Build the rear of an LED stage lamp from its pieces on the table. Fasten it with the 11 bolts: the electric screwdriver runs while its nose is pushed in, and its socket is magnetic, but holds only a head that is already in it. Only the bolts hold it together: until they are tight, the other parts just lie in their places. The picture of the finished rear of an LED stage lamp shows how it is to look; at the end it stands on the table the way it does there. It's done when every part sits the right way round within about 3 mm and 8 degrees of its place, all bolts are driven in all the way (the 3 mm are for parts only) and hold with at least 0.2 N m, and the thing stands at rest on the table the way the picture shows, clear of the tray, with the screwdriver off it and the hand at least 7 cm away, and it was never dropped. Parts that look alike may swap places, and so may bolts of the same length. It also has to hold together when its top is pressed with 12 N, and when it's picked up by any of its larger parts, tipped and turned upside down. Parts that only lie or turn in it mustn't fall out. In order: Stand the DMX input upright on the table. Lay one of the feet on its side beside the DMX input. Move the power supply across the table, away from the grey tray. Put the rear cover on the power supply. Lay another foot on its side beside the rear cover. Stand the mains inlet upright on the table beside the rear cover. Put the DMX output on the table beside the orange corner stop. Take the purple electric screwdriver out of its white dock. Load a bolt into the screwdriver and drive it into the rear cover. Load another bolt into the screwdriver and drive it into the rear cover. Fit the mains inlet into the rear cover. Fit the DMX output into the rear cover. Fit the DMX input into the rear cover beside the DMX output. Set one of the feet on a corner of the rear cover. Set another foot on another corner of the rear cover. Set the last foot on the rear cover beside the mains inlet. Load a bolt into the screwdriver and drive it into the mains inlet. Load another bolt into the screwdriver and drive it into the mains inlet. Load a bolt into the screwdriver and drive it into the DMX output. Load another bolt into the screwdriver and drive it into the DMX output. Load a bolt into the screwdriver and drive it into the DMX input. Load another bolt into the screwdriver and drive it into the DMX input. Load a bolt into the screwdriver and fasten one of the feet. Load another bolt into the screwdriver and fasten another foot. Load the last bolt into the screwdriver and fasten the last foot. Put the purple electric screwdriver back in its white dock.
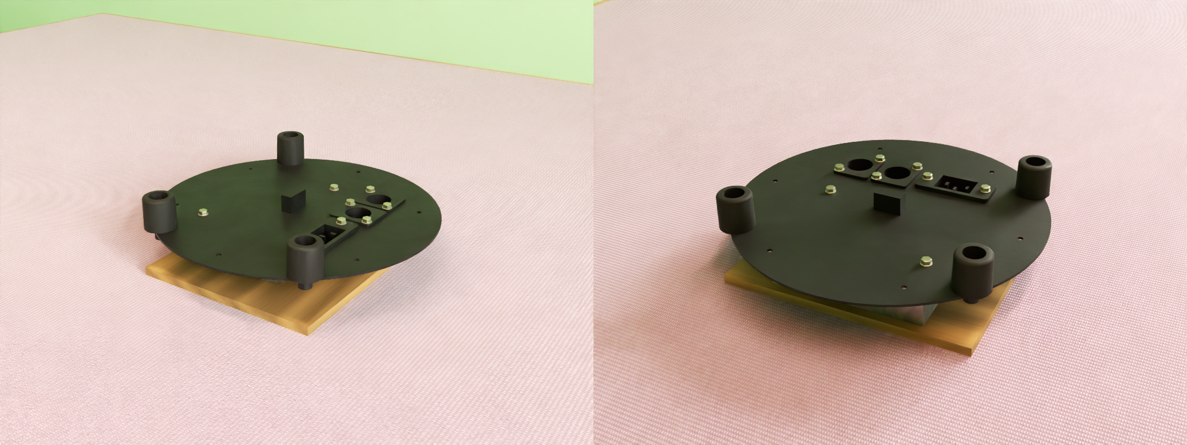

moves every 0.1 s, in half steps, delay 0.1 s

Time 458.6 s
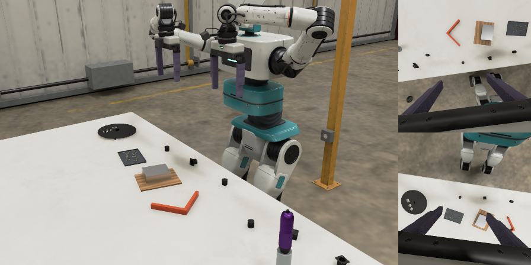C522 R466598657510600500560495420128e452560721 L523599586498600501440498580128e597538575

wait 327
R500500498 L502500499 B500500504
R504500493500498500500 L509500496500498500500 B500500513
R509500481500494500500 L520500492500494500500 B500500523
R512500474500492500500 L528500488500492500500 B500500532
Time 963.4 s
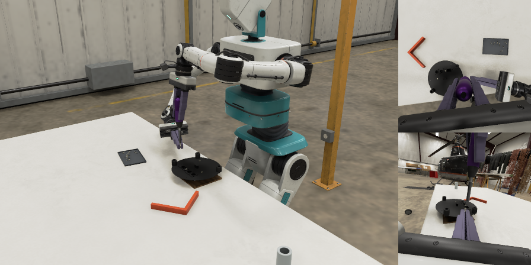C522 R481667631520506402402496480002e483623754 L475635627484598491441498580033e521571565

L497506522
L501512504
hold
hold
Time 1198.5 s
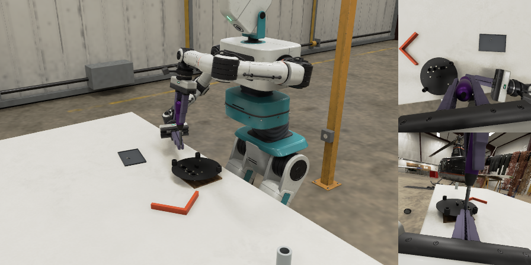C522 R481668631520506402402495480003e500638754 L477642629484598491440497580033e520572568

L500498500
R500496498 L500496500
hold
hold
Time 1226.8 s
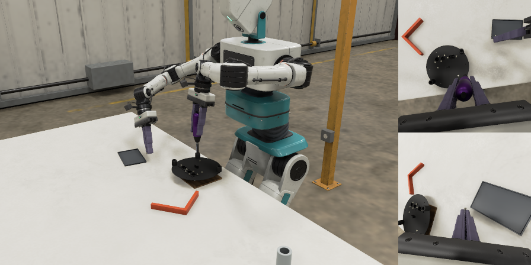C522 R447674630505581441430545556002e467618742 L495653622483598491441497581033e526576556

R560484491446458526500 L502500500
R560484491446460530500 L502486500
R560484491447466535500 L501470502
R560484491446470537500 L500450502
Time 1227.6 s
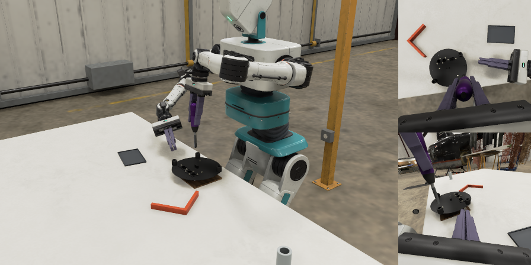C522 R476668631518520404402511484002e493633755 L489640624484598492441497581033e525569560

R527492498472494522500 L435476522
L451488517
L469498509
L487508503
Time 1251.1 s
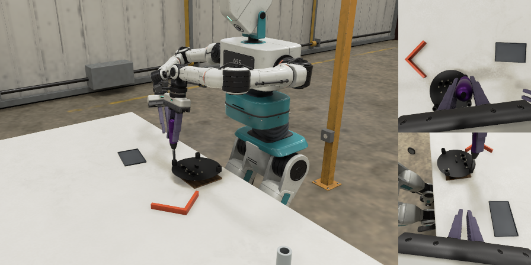C522 R464662659510579440403493475012e479599763 L471653606483598491441497581033e528578553

hold
hold
hold
hold
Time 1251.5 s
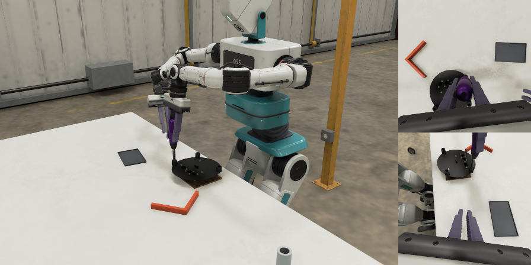C522 R464662659510579440403493475012e479599763 L471653606483598491441497581033e528578553

hold
hold
hold
hold
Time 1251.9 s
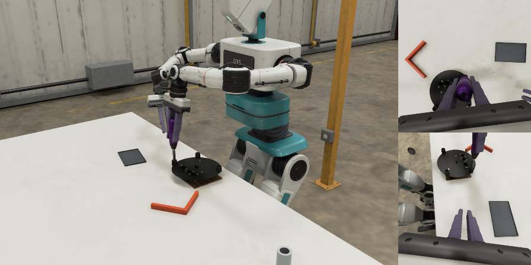C522 R464662659510579440403493475012e479599763 L471653606483598491441497581033e528578553

hold
L502510500
L502496500
L502478500
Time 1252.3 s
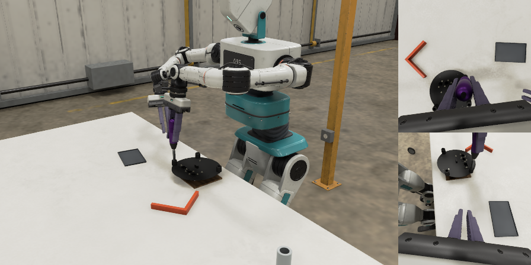C522 R464662659510579440403493475012e479599763 L471652606483598491441497581033e528578553

L505460495500498498500
L510442484500496500500
L525454455500490500500
L538476427502484499500
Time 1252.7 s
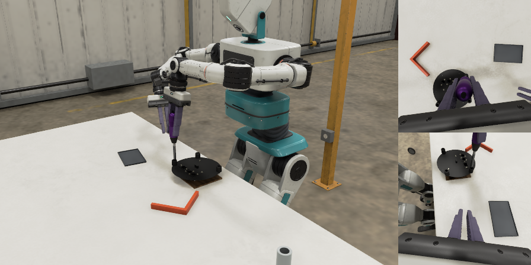C522 R464662659510579440403493475012e479599763 L474643602483598491438497578033e532573549

L547486413502482499500
L550488409500480498500
L550490409499480498500e572492449
L550494409500480498500
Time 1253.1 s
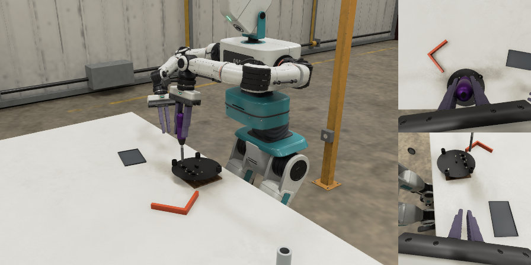C522 R464662659510579440403493475012e479599763 L483641584485598490428496569033e548573536

L550494411500480498500
L550496411500482498500
L550494411498482500500
L550494411498480500500
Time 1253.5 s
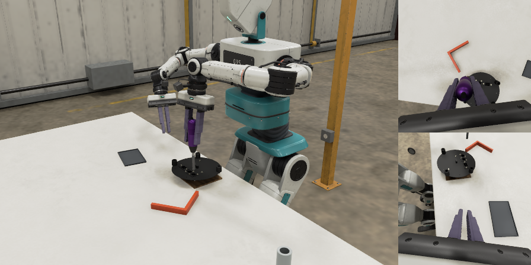C522 R464662659510579440403493475012e479599763 L494640564487599489419496558033e566574527

L550494411500480498500e576502481
L550496411500480498500
L548496411498480500500
L546494408498480500500
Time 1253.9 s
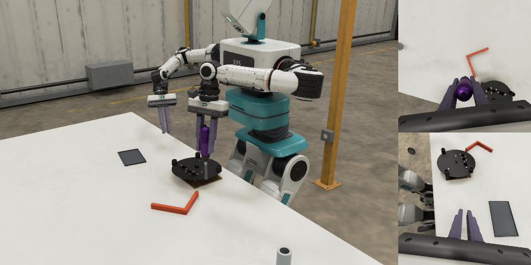C522 R464662659510579440403493475012e479600763 L506639541490599487410497543033e583576524

L547492406500480498500
L548490409500482500500
L548490411498482500500e551500502
L548490411498480500500
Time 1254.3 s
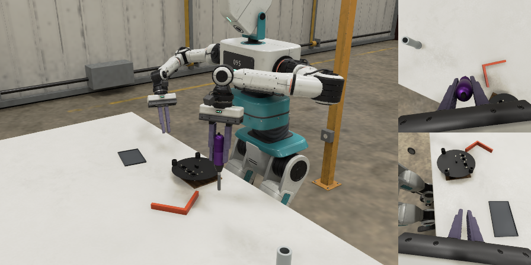C522 R464662659510579440403493475012e479599763 L515638523492599486405496531033e596578523

L548490411498480500500
L550494411498480500500
L550492409498480500500
R500500500 L549490407498482500500
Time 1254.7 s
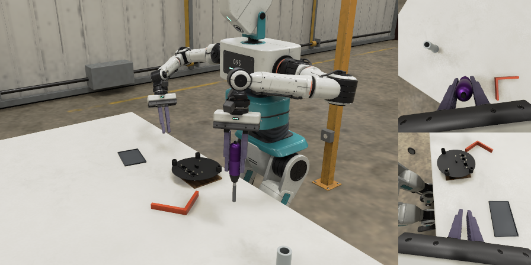C522 R464662659510579440403493475012e479599763 L527636500495599484401497514033e603579524

L550490409496482499500
L549492413496480499500
L549490415498480501500
L548490417498480501500e502492500
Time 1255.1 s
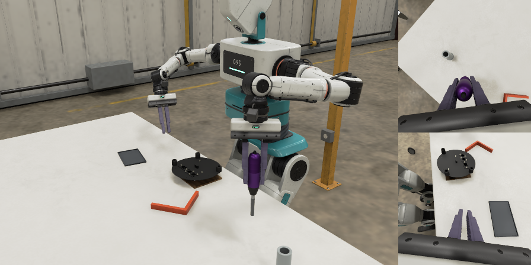C522 R464662659510579440403493475012e479600763 L538634480497599483400497500033e605580524

L549490413496480499500
L550492411496482499500
L543504422496484499500
L536518436496486501500
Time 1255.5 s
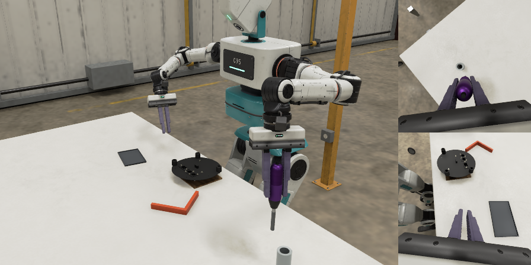C522 R464662659510579440403493475012e479599763 L549634461500598482401497485033e602578524

L519538461498492501500
L506554485498498500500
L499564498
L500568500
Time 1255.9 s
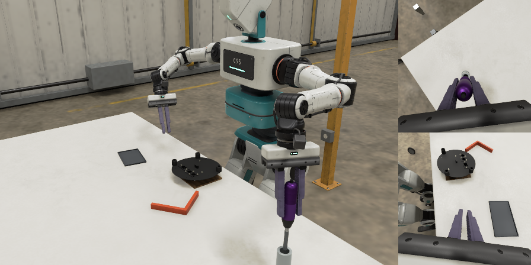C522 R464662659510579440403493475012e479599763 L552646455501598480402497482033e601582523

L500566502
L499562504
L499544504
L500522502
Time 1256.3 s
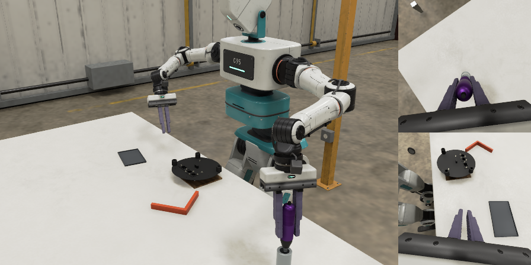C522 R464662659510579440403493475012e479599763 L552659455500598480402497482033e601586523

L500510500
L500508500
hold
L502502500500500500529
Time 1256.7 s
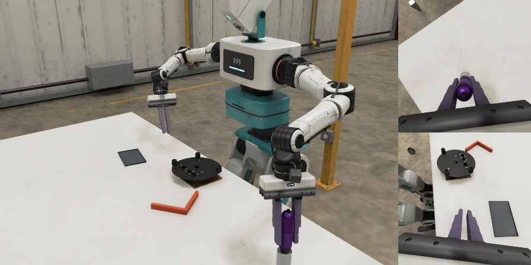C522 R464662659510579440403493475012e479599763 L552661455500598480402496482033e601586523

hold
hold
hold
hold
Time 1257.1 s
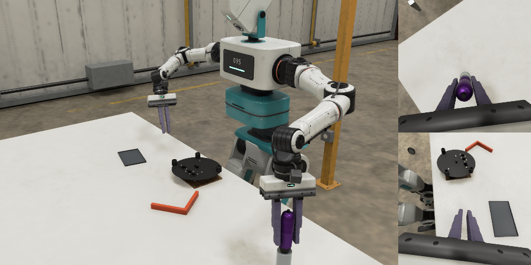C522 R464662659510579440403493475012e479599763 L552661455500598480402496482060e601586524

L500500500
hold
hold
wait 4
L498496510
